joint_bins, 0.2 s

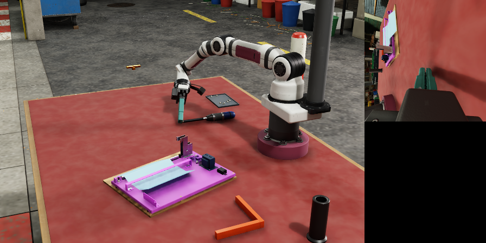R joints 72 81 47 -8 121 -109, 249 -331 781, 33 75 -56, -7 -58 -81, 2. Camera 795 1218 1456, -31 -87 -38, -94 34 -2

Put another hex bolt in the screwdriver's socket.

125 103 167 147 80 142 0
